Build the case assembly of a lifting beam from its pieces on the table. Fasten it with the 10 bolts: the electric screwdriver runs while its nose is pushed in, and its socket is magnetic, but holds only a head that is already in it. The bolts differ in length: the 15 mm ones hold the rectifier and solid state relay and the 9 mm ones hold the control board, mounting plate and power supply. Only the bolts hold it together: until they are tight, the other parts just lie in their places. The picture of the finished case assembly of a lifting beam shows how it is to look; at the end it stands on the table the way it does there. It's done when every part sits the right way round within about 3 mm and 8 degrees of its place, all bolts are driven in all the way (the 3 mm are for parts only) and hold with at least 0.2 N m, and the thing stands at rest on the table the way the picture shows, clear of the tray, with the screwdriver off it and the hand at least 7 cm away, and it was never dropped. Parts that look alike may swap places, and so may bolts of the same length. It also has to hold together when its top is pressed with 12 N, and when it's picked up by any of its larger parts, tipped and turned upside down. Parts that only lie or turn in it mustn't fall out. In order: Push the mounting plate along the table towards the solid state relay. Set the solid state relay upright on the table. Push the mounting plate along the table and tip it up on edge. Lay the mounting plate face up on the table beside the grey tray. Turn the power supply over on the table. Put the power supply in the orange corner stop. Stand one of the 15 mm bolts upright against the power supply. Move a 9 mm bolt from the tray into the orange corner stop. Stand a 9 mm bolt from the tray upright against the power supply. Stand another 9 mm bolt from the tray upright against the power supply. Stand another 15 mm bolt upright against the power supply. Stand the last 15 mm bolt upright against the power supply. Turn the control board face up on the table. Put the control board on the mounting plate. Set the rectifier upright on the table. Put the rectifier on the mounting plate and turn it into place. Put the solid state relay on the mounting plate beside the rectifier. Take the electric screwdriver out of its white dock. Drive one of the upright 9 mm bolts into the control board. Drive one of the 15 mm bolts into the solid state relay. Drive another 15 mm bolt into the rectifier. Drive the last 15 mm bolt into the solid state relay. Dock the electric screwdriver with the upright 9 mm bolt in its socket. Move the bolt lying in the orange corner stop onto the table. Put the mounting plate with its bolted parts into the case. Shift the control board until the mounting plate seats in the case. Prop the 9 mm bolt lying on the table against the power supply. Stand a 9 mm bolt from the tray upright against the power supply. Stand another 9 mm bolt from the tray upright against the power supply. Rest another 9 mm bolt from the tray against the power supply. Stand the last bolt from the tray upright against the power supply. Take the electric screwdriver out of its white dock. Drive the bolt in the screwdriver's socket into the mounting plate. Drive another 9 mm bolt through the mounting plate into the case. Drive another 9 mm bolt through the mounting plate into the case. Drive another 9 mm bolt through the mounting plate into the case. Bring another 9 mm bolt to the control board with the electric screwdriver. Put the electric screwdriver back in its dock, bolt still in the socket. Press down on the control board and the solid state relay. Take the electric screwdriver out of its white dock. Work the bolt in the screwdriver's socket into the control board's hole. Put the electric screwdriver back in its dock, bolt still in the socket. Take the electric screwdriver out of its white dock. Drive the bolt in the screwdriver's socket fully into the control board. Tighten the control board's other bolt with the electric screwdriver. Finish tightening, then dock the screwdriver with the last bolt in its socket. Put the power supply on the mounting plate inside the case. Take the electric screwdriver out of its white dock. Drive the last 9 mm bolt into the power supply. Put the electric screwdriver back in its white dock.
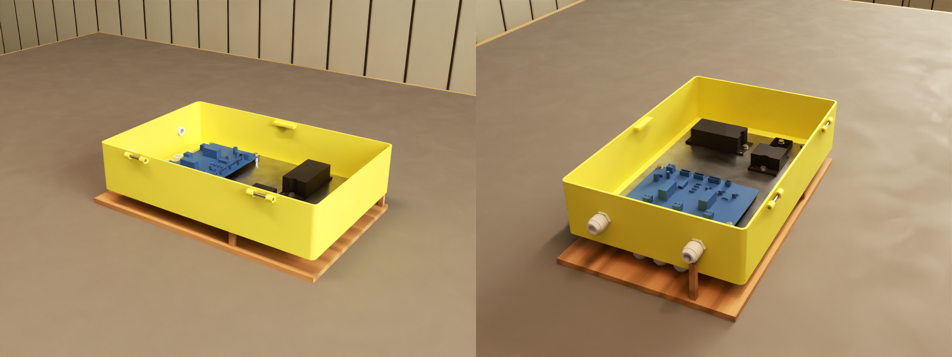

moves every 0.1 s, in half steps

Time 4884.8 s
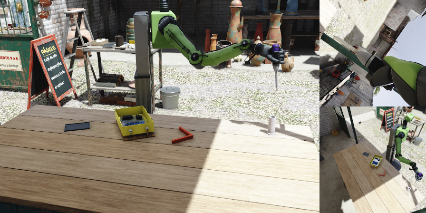C521 R653598658525508403596509525000t536564603i520536573m506535572r491530568e553610723

hold
Rm499507481
hold
R503498505
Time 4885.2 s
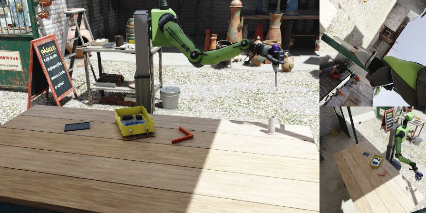C521 R653598658525508404596509526000t536564603i520536573m505535572r491530568e552608723

hold
R501494506
R501486506t498510493e501488502
R500472504m500507481e501472502
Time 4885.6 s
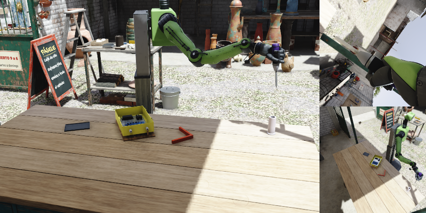C521 R653596658525508404596509526000t536564603i520536573m505535572r491530568e552607723

R500456504e501458502
R500446504e501450502
R500438504e503440501
R500434504e501434502
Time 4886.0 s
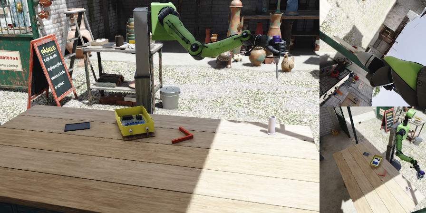C521 R653585658525508404596509526000t536564602i520536573m505535572r491530568e552597723

R500430504e499426503
R500428504e499420503
R500432504e496418502
R500442504e495420503
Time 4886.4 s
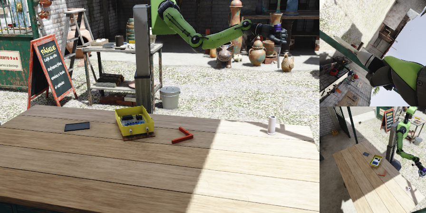C521 R653571658524507403597509525000t536564602i520536573m505535572r491530568e553586723

R500454504t498510494m501507481e493426503
R502466504e491438504
R502482504e493454503
Re493472503
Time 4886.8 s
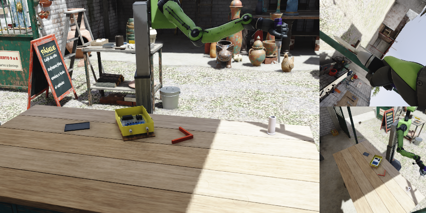C521 R653565658525508404596509526000t536564603i520536573m506535572r491530568e553576723

hold
hold
hold
Rm500507481
